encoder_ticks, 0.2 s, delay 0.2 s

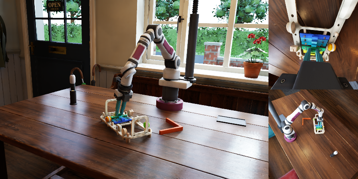R joints 6 48 88 -40 65 -68, 415 -117 60, -17 -29 -94, 86 -51 0, 17. Camera 1375 488 471, -85 -46 -24, -49 87 3
2112,2596,3044,1591,2787,1277,17

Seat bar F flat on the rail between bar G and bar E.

2106,2603,3038,1578,2795,1287,7
